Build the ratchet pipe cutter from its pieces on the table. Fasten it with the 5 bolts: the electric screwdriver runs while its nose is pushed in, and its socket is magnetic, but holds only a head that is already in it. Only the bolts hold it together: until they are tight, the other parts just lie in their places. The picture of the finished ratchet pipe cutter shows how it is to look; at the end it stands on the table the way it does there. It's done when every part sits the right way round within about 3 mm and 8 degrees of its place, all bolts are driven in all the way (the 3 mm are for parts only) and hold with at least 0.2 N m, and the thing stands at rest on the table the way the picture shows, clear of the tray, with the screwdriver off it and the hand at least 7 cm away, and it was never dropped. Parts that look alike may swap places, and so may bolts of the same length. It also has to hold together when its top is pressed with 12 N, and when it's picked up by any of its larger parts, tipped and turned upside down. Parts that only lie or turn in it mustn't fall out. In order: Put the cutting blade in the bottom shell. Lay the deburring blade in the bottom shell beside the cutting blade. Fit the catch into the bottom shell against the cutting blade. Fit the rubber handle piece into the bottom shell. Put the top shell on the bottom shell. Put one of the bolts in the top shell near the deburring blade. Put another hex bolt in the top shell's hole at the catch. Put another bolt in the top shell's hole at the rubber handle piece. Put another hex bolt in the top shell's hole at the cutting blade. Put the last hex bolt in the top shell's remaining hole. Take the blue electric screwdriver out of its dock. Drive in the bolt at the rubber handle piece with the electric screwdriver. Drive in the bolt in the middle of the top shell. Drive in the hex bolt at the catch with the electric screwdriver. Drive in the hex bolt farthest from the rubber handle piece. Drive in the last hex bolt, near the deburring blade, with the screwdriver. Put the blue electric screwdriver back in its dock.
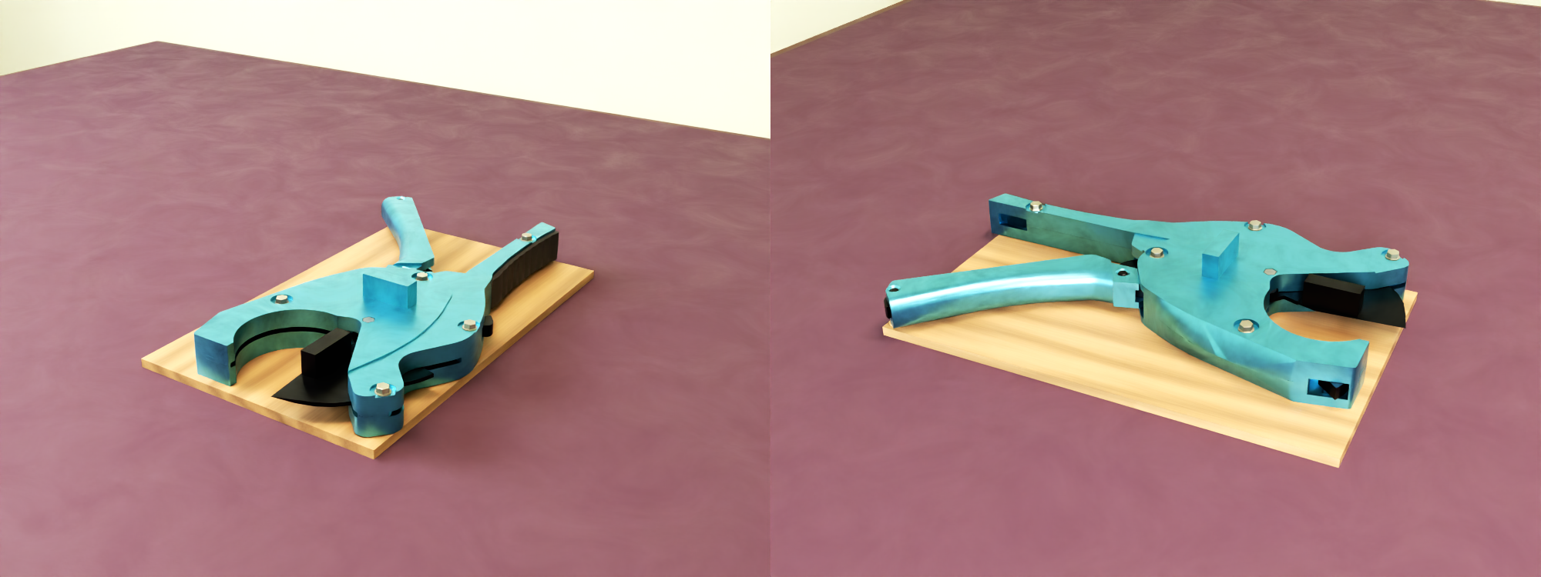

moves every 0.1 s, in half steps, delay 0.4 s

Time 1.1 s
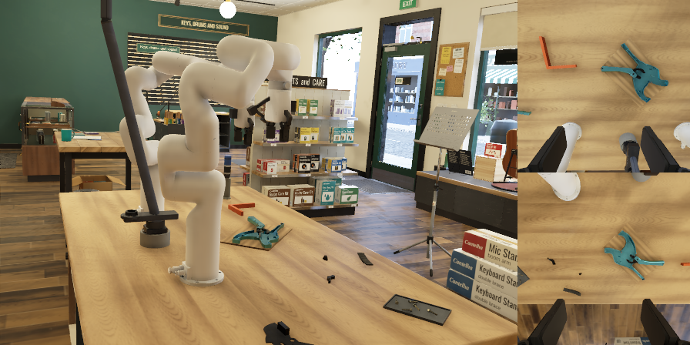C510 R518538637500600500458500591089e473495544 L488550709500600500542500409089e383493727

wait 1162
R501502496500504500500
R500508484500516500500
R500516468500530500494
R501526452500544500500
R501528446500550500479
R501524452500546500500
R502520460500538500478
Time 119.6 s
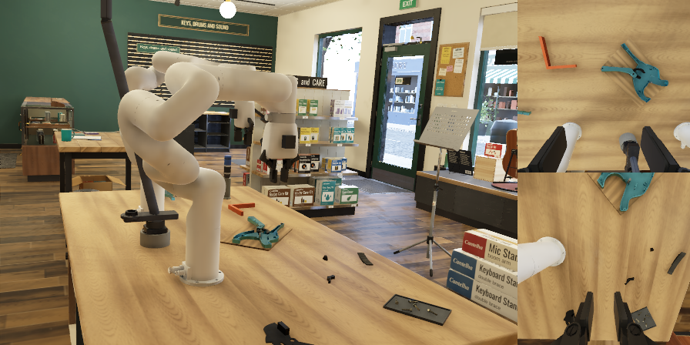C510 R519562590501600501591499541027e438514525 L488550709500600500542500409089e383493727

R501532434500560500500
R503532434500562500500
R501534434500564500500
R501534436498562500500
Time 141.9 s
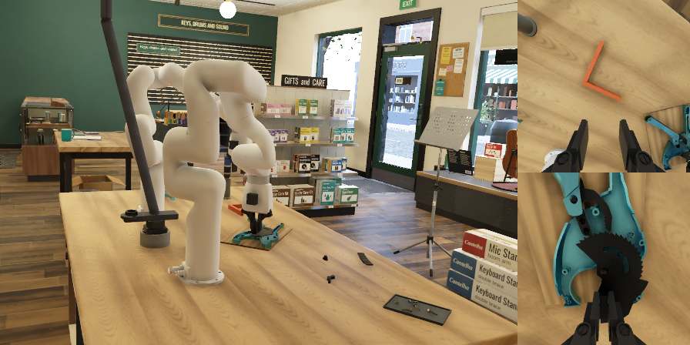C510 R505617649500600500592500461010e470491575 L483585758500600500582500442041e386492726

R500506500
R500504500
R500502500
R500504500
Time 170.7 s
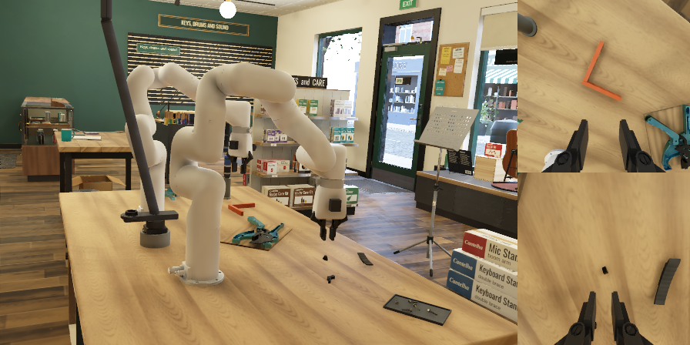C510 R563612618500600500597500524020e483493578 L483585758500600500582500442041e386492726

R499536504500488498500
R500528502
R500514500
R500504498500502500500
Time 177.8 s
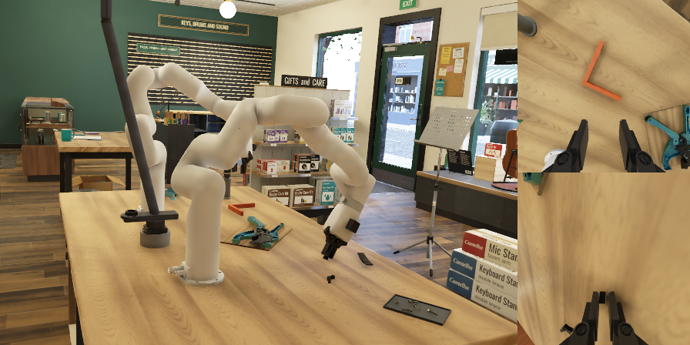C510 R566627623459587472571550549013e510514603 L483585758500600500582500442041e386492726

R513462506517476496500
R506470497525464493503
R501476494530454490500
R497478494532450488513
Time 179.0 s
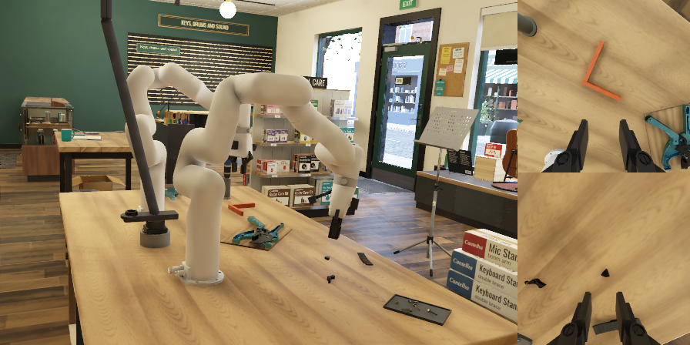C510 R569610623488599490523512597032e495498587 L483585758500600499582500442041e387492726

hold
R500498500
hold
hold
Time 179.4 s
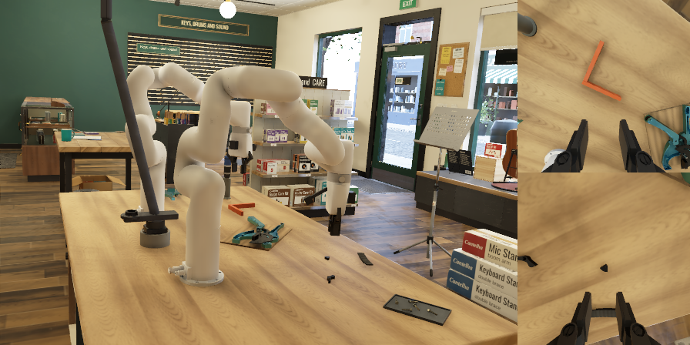C510 R568607622500600499496501600032e486494580 L483585758500600500582500442041e387492726

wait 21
R496512499
R490528499
R482548498
R482556498502500500503
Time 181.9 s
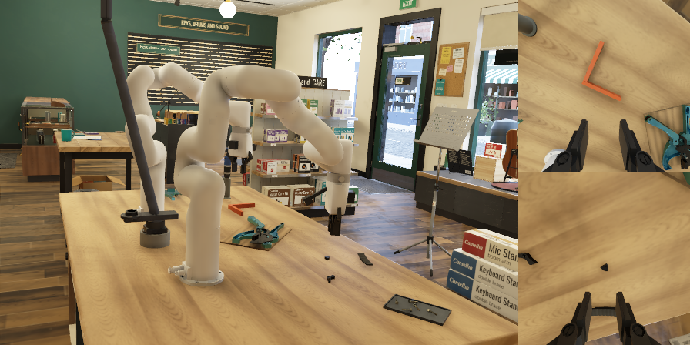C510 R568607622500600499495501600032e486494580 L483585758500600500582500442041e387492726

R482562498
R486556496500500498494
R490548501
R494538501
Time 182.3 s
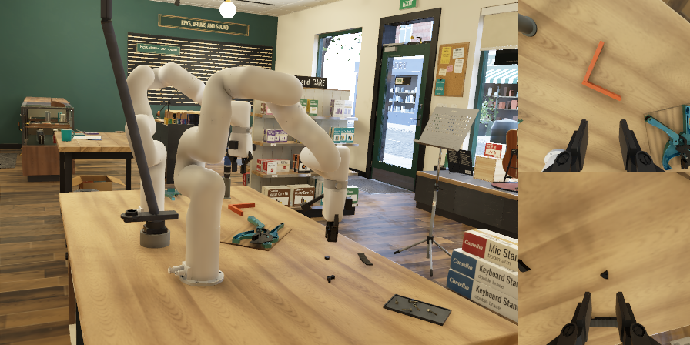C510 R566614622500600499495501600032e488494581 L483585758500600500582500442041e386492726

R498524500500500500504
R500510498
hold
hold
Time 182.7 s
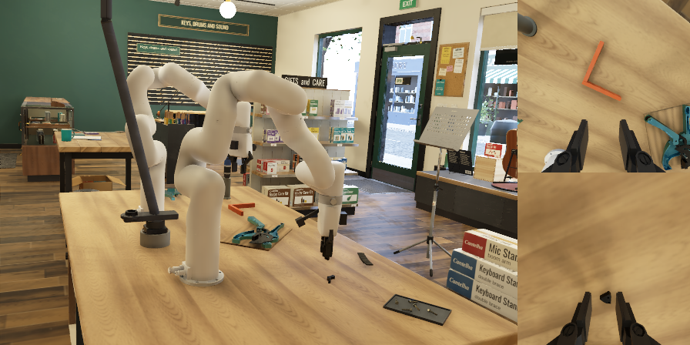C510 R563626622500600500495500600032e493497585 L483585758500600500582500442041e386492726

hold
hold
hold
hold
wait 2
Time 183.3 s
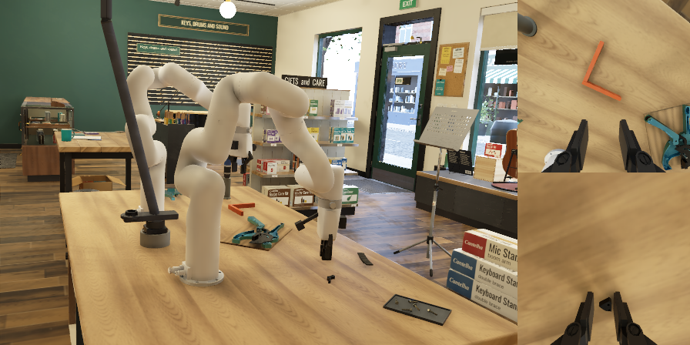C510 R563628621500600500495500600026e494498586 L483585758500600500582500442041e386492726

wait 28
R500500502
R499502504
R499504504
hold
R500500500
hold
hold
hold
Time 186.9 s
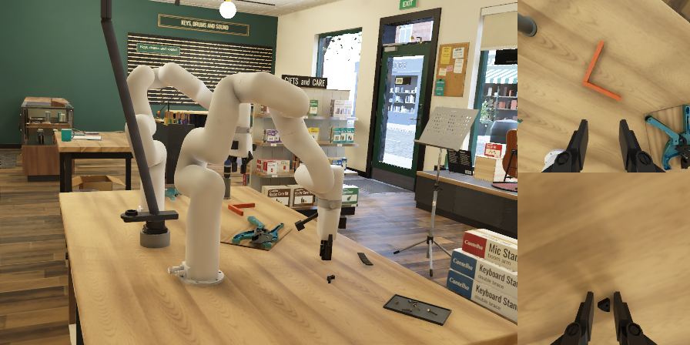C510 R563628622500600500495500600026e494498586 L483585758500600500582500442041e386492726

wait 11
R500500500500500500482
hold
hold
hold
hold
hold
hold
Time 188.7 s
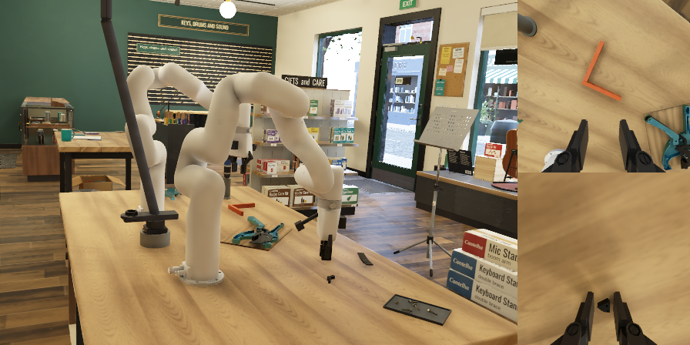C510 R563628622500600500495500600019e494498586 L483585758500600500582500442041e386492726

hold
hold
hold
hold
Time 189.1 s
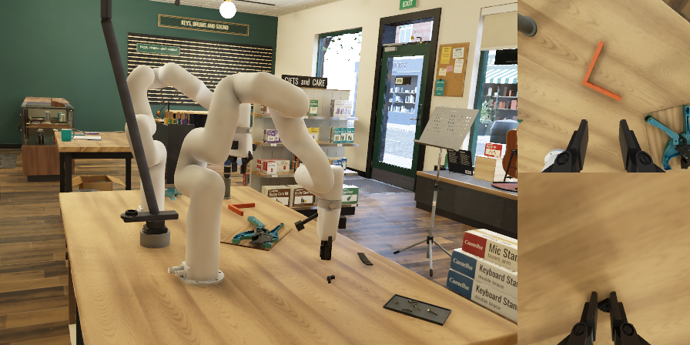C510 R563628622500600500495500600016e494498586 L483585758500600500582500442041e386492726

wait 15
R500492500
R500474500
R500450502
R494428503500504500500
R479424509500514500500
R451444521500530502500
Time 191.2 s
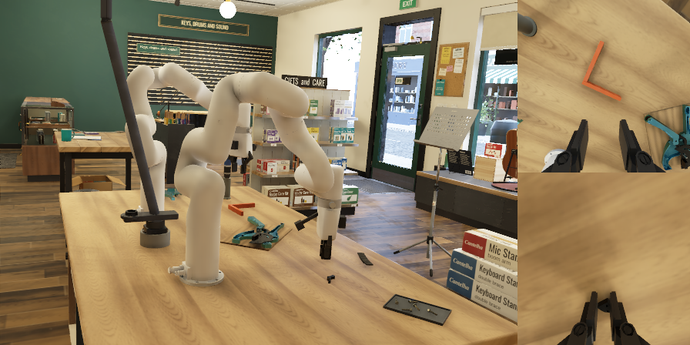C510 R563627622500600500495500600016e494498586 L483585758500600500582500442041e386492726

R421472531500544502500
R410488536500552500500
R406494535500558500500
R407498534500558502500
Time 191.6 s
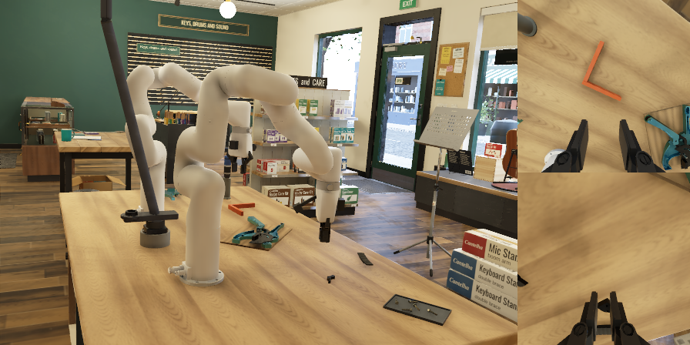C510 R557611624500600500508500600016e482493578 L483585758500600500582500442041e387492726

R404498535500558502500
R405500533500558500500
R400500535500558500500
R400500535502558500500
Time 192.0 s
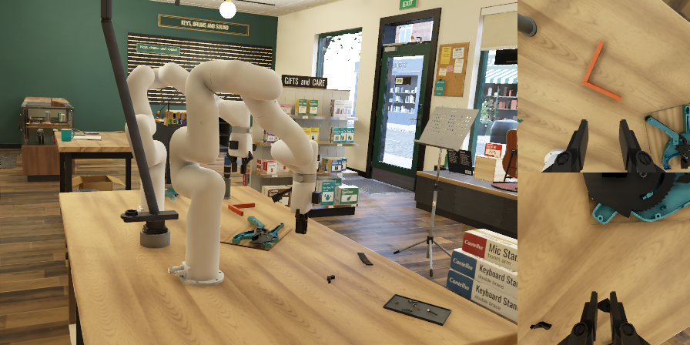C510 R540610631501600500543500590016e474491574 L483585758500600499582500442041e387492726

R402498537502558502500
R404496537500558502500
R406494539500558500500
R408500540500558500500
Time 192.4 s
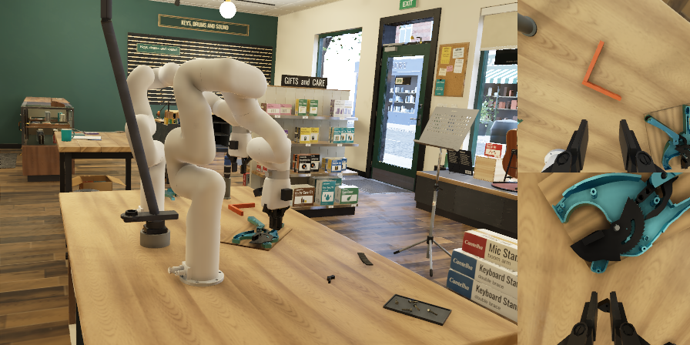C510 R516609640501600500581499559016e464491568 L483585758500600500582500442041e387492726

R416514537502552502500
R440538528502536502500
R462556515500522500500
R483554504500510500500
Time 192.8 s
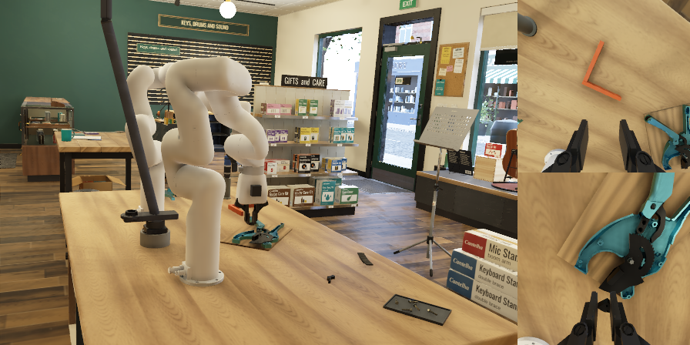C510 R495609648501600500598499519016e459491566 L483585758500600500582500442041e387492726

R494540501502504500500
R502520500
hold
hold
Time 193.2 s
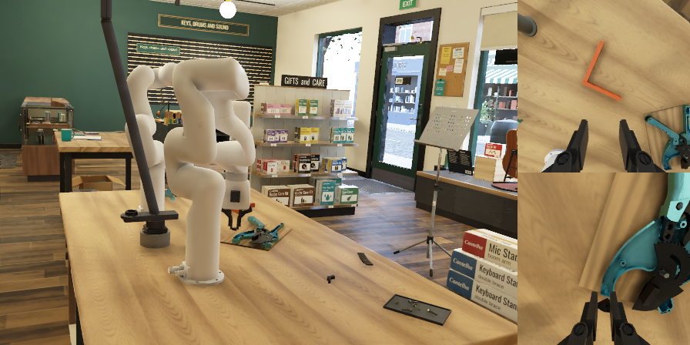C510 R485617652501600499600499501016e463491572 L483585758500600500582500442041e386492726

hold
R500500500
hold
hold
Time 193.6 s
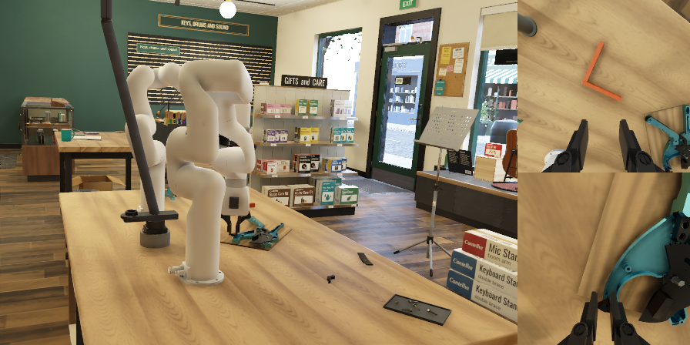C510 R485621652500600500600500500016e466491577 L483585758500600500582500442041e386492726

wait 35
R502500498
R505500497500502502500
hold
hold
hold
hold
hold
hold
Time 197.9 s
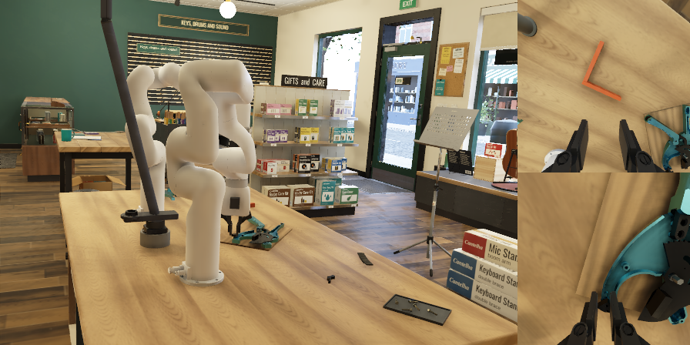C510 R486621651499600500600501499016e466491577 L483585758500600500582500442041e386492726

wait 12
R500502500
R500504500
R500504500
R500504500
R500506500
hold
R498504500
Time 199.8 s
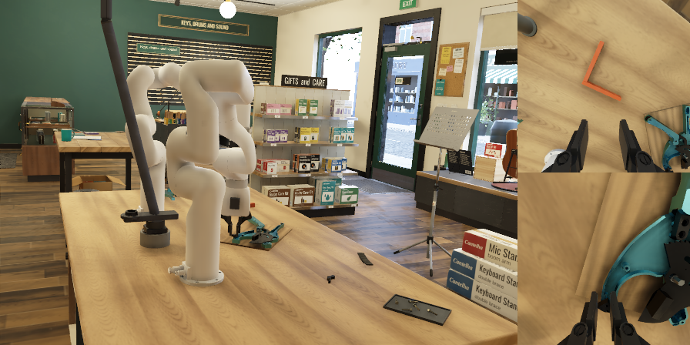C510 R486622651500600500600500499016e466491577 L483585758500600500582500442041e386492726

R500504500
R500506500
R500506500
R500504500
